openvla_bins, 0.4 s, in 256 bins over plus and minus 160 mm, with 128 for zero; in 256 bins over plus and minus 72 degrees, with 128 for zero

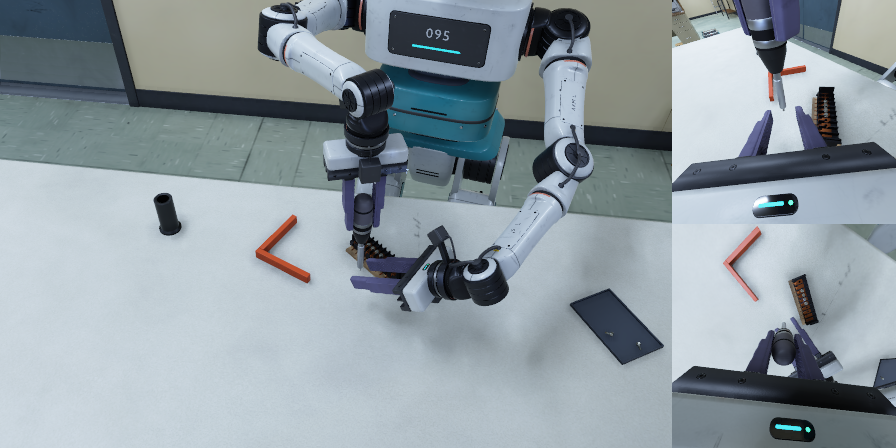R 46 -7 1088, 0 71 70, 98 -12 13, 35. L 57 94 1174, -71 0 71, 58 -58 58, 43. Base. Camera 961, 0 -71 -70

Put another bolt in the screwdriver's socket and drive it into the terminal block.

128 128 128 128 128 128 51 128 128 128 128 128 128 126 128 128 128
